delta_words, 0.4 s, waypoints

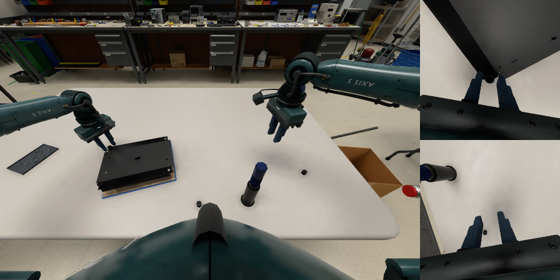R 214 337 360, 0 100 0, -20 0 98, 28. L -424 455 422, 0 100 0, -49 0 -87, 28. Base. Head 0 45. Camera 1287, 0 71 71, 100 0 0

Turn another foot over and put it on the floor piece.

R left 86 down 20 near 27 cw 4 L right 16 up 45 near 11 B500500500 E501500
